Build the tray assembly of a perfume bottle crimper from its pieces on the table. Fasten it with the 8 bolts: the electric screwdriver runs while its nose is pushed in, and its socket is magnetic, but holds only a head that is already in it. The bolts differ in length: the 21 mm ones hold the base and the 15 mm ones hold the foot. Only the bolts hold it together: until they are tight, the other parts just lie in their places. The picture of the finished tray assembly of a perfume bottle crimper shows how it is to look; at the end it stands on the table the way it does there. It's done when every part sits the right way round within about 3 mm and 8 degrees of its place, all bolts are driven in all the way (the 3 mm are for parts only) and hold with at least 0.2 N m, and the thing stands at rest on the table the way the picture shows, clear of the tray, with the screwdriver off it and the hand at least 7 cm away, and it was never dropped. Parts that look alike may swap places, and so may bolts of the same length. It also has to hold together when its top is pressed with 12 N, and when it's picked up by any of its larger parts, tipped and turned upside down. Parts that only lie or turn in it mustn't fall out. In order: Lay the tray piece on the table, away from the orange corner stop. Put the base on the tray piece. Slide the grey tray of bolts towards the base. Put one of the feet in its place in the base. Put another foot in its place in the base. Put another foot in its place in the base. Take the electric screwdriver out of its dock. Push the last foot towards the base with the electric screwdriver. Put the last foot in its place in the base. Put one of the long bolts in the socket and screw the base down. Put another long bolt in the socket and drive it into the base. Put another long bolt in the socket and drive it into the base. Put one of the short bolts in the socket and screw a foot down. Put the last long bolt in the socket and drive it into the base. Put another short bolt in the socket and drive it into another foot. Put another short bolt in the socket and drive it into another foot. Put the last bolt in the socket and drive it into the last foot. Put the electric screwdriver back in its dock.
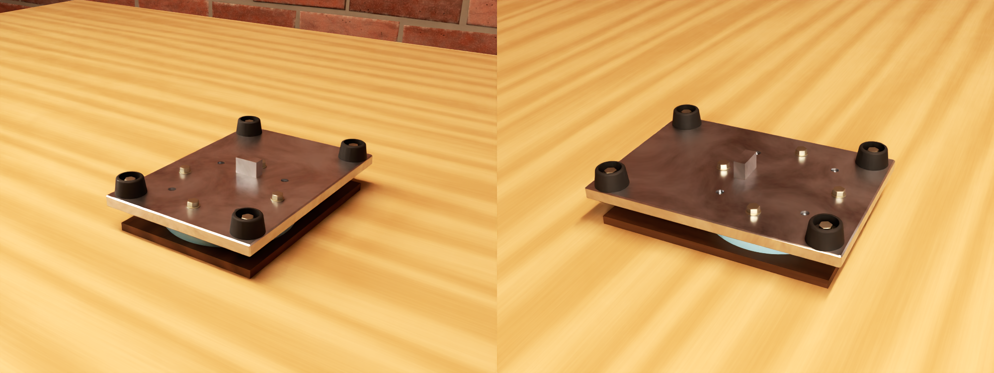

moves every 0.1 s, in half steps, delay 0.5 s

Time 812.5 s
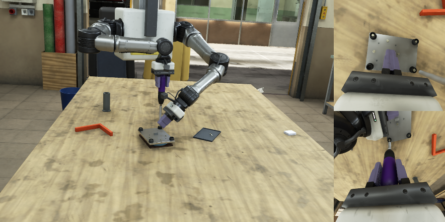C519 R501610642501600500406501465032e420563634 L503649620433570476465499594007e578591699

L538522569490500522505
L526518552494500517500
L517510533497502512497
L507504514
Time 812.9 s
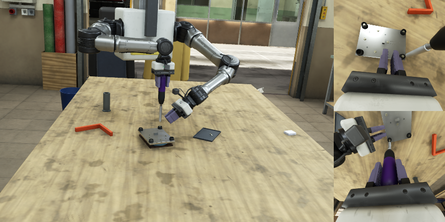C519 R501610643501600500406501465032e420563634 L512649636423557472465499594011e593600717

L503502503500500502500
hold
hold
hold
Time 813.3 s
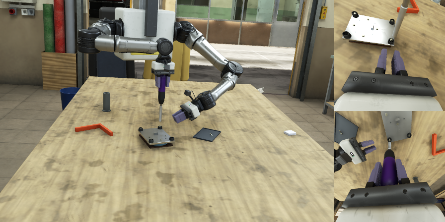C519 R501610643501600500406501465032e420563634 L519652649416544469465499594016e599609732

hold
hold
hold
hold
